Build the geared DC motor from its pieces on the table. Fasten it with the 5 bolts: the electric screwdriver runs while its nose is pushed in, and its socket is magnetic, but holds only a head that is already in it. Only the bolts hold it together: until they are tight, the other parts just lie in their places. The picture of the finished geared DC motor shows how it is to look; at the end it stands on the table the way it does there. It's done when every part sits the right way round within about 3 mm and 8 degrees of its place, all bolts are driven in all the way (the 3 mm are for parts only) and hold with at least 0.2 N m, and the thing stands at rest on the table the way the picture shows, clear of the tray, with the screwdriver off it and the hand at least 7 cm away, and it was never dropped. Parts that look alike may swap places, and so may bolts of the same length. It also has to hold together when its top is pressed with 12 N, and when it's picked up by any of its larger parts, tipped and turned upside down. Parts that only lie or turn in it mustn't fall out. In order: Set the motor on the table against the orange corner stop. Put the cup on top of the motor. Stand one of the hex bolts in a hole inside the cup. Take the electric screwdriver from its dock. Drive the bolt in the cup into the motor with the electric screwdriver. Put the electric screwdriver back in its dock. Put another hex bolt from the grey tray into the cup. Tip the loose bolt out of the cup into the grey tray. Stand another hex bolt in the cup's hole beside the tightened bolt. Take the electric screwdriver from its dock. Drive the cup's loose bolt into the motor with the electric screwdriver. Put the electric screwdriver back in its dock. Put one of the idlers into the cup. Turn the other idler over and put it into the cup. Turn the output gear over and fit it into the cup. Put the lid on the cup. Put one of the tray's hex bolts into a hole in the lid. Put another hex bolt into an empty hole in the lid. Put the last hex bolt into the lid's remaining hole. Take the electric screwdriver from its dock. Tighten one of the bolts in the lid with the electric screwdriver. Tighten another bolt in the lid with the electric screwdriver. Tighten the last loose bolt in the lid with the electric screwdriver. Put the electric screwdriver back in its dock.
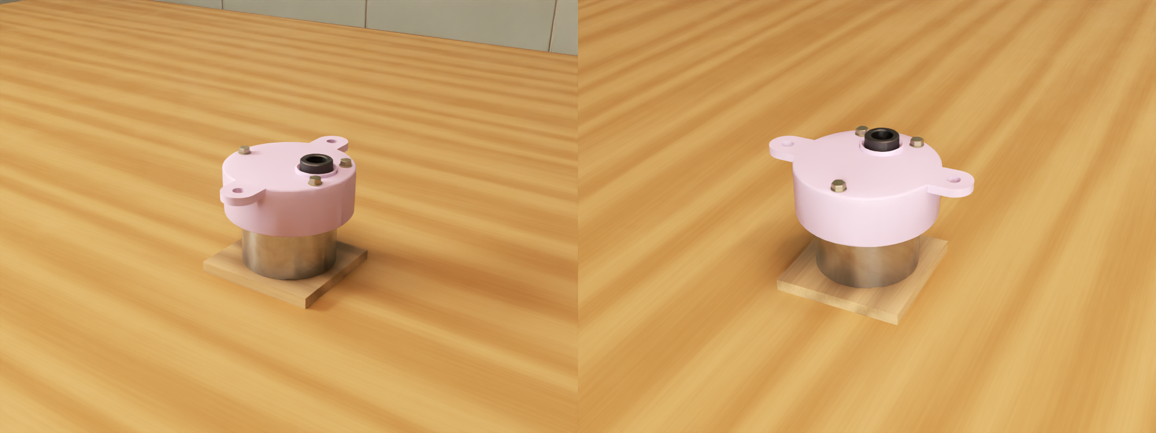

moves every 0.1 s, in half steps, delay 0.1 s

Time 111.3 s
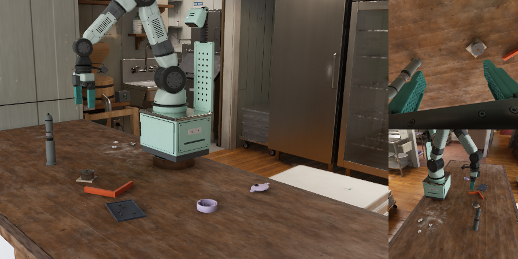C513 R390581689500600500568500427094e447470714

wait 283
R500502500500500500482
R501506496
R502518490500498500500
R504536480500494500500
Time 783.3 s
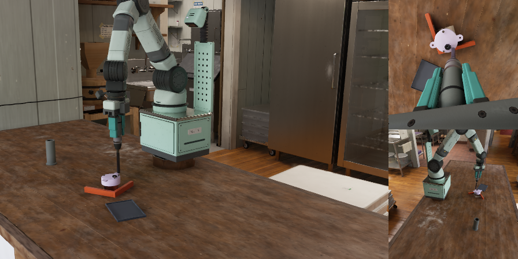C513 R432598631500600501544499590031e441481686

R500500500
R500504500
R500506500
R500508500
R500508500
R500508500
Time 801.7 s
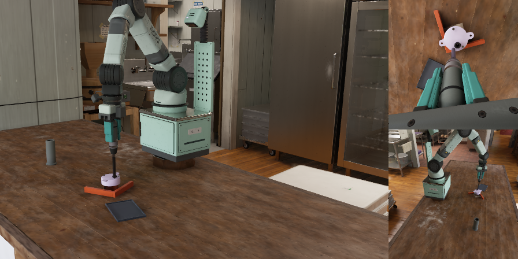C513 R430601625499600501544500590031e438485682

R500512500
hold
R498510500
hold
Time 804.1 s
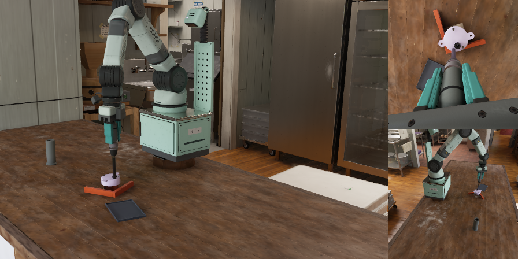C513 R430602625499600501544500590031e437486681

hold
hold
R500514500
hold
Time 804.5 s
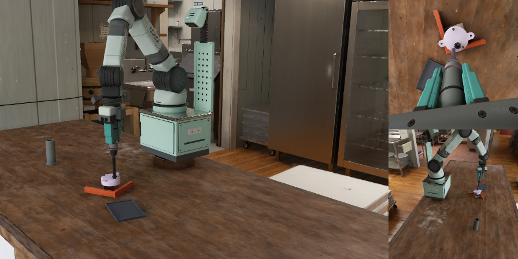C513 R430602625499600501544500590031e437486681

R500512500
hold
hold
hold
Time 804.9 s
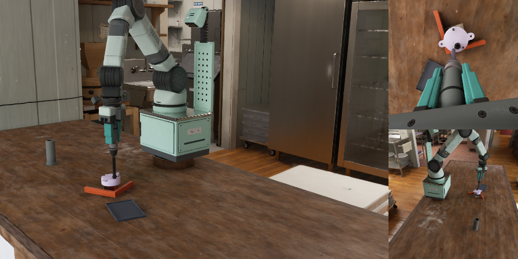C513 R430603624499600501544500590031e437486681

R500514500
hold
hold
R500512502
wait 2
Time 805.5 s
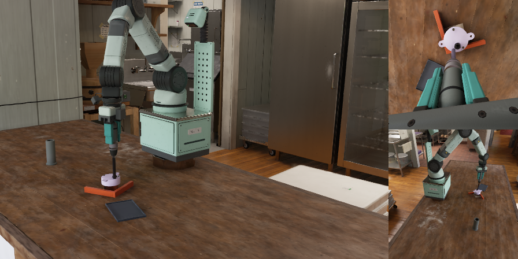C513 R430603625499600501544500590031e437486681

R500514500
hold
hold
hold
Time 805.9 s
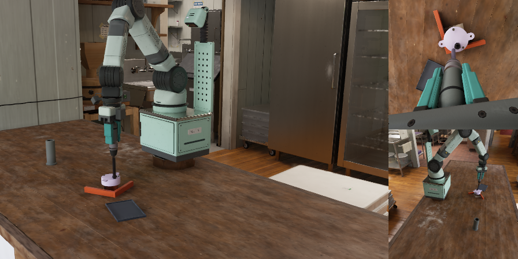C513 R430603624499600501544499590031e437486681

hold
hold
hold
Re491506496
hold
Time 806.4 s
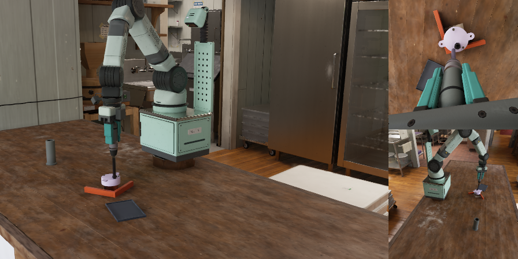C513 R430603624499600501544499590031e437486681

R498512500
R497508495504500499500
R493506486509500496500
R489506475518500491500
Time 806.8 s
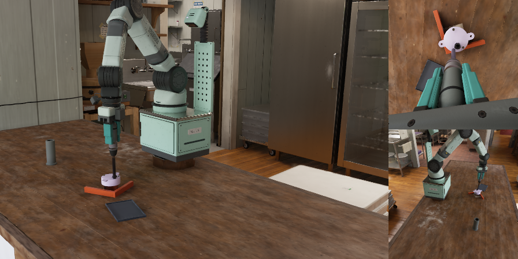C513 R429602624500600504544497590031e436487680

R484508466525500489500
R482512460529500486500
R481516461529500486500
R486516471523500488500
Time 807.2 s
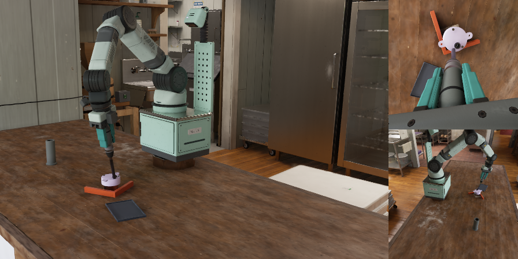C513 R426603617510597524543474587031e430497671

R492514480514500493500
R496502491505500497500
R499492496
R500482500
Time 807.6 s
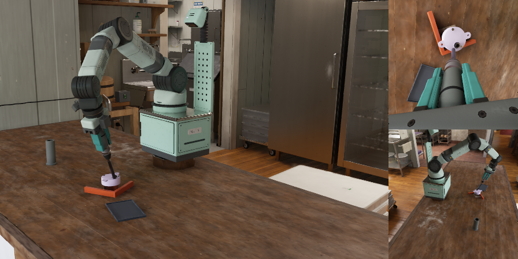C513 R424603613515593533541464584031e428508663

R500472500498500502500
R504466509491500504500
R510468520480500510500
R514472529471500514500
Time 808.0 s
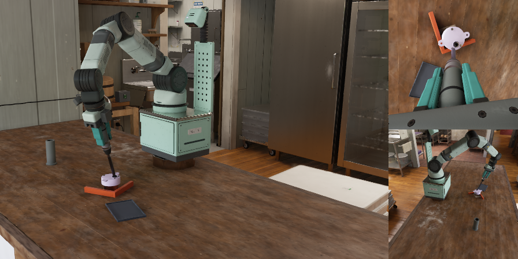C513 R425598615512595528542470586031e429503666

R517478536468500516500
R519486537471500514500
R518490534473500513500
R510496520482500507500
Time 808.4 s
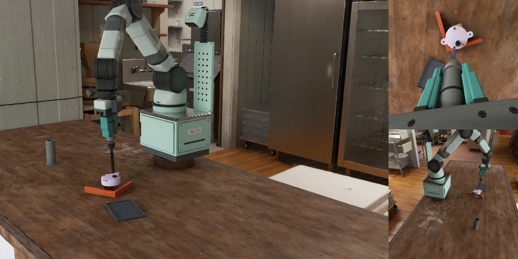C513 R429595622501600506544495590031e435487680

R502498509493500503500
hold
hold
hold
hold
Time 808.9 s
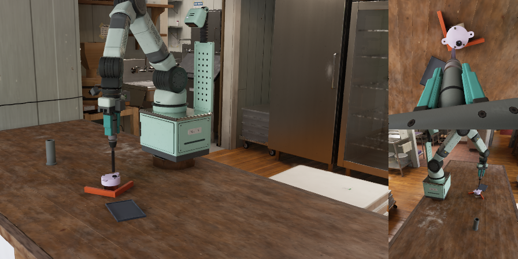C513 R429595624498600500544500590031e438483685

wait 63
R497496504
R494496507500502500500
R481494521500508500500
R468490538500512500500
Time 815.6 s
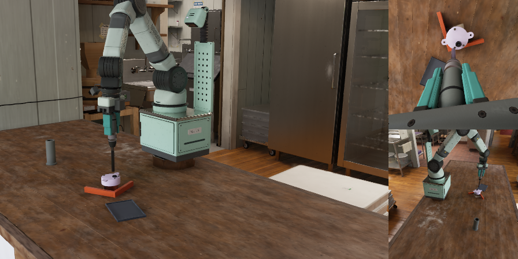C513 R429594624498600500544500590031e438482685

R450484557500516500500
R441482570500520500500
R434482574500524500500
R434484574500524500500
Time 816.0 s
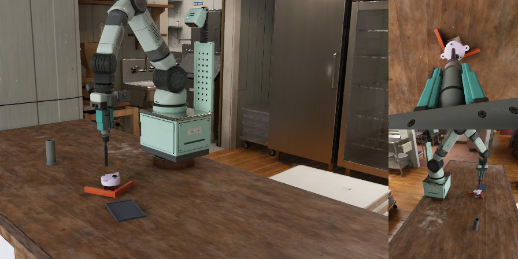C513 R420592635499600500554501584031e438479693

R434484572502524500500
R432484572502524500500
R428482571500524500500
R429482569500524500500
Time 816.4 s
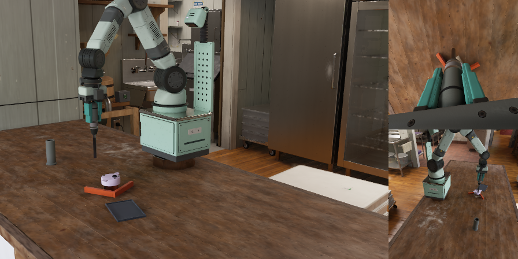C513 R405589651499600501568500573031e437476702

R429480567500522500500
R431480568500522500500
R431480568500520500500
R431482570502520500500
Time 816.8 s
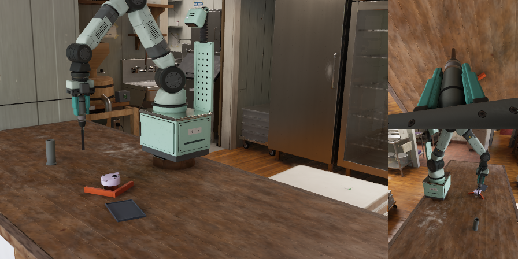C513 R393586663499600501578500562031e435475710

R431484566502520500500
R430484565500520500500
R425484568500520500500
R429486567500518500500
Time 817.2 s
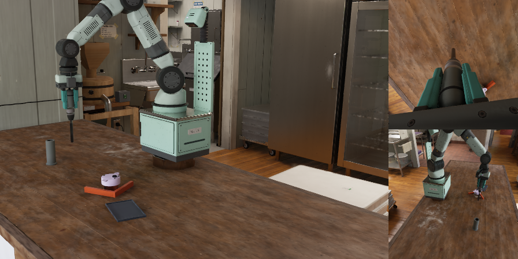C513 R376582679499600501587500548031e432476715

R427486569500518500500
R429490567500518500500
R429494569502518502500
R431498570502520502500
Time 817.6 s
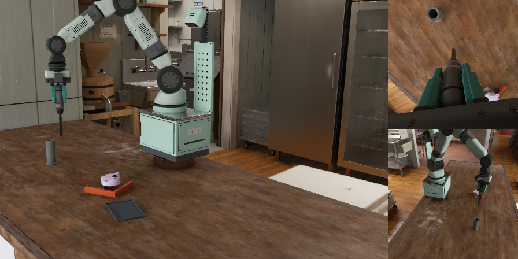C513 R363579692500600501593499538031e426479720

R433510570500520500500
R437526567500520500500
R455554548500516500500
R479578522
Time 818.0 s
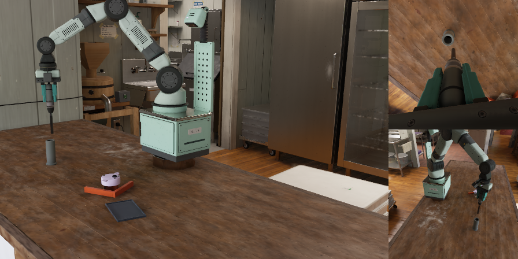C513 R347582709500600501597499522031e417485724

R495592505500504500500
R500592498
R502584500
R500572502
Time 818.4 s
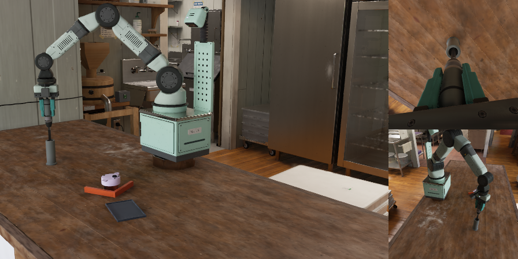C513 R344600712500600501598499518031e408493725

R499546504
R500524500
R500508500
hold
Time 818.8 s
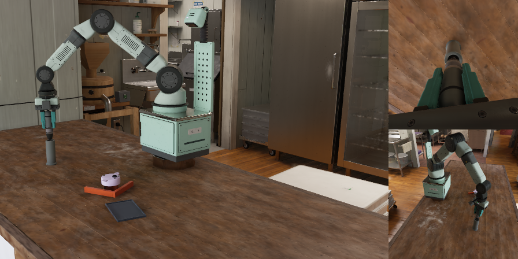C513 R344611712500600501598500518031e403498725

hold
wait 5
R500504500
R500516500
R500524500
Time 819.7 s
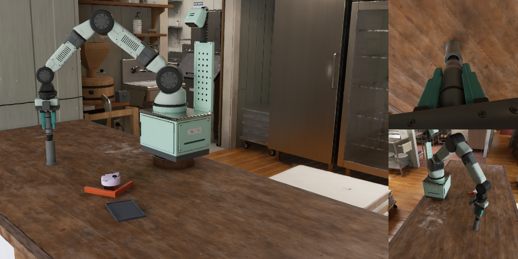C513 R344612712500600501598500518031e403499724

R500518500
hold
hold
hold
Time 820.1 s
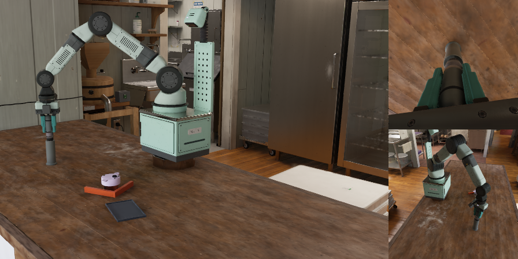C513 R344615712500600502598499518031e402500724

hold
hold
R500500498500500500522
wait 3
R500500500
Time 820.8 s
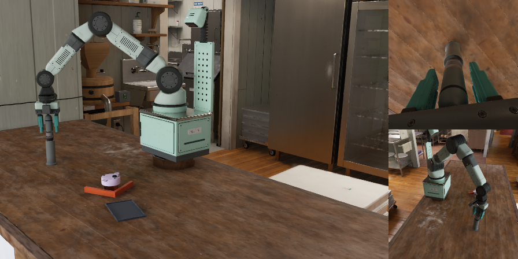C513 R344615712500600502598499518053e402500724

R500498500
R500490500
R500478500
R500464500
R498450500
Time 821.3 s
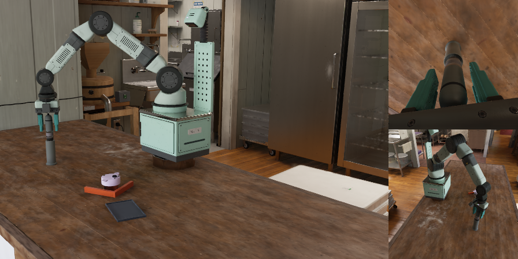C513 R344613712500600502598499518053e403499724

R498442500
R498442500
R496444499
R498448500
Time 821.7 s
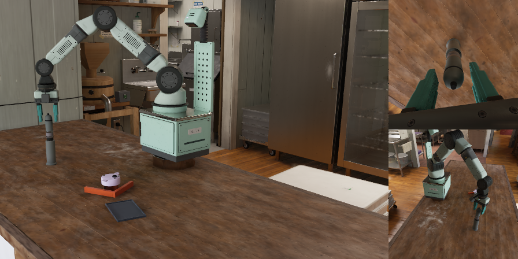C513 R344602712500600502598499518053e407494725

R502460498
R502470498
R502480500
R502488500
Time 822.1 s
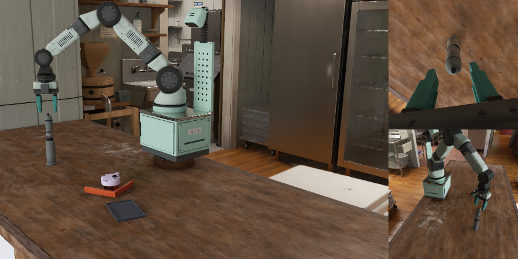C513 R344593712500600502598499518053e411490725

R500494500
hold
hold
hold
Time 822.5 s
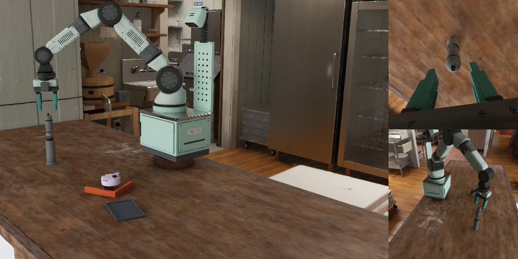C513 R344591712500600502598499518053e412489725

hold
hold
hold
hold
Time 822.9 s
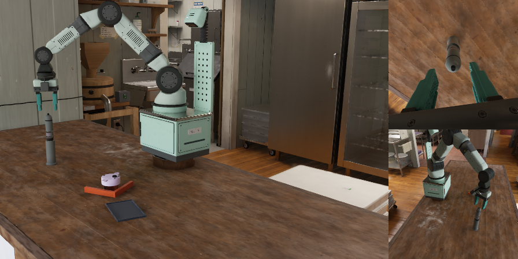C513 R344591712500600502598499518053e411490725

hold
hold
hold
hold
